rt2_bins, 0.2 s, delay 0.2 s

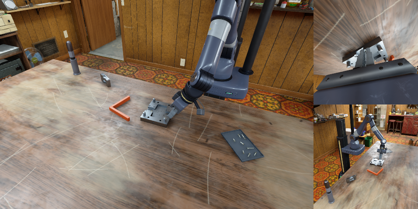R 514 -132 796, 2 -46 -89, 98 -19 12, 6. Base. Camera 1113 52 1318, -74 -32 -60, -41 91 2

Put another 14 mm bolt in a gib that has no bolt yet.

0 128 128 128 124 127 128 255 128 128 128
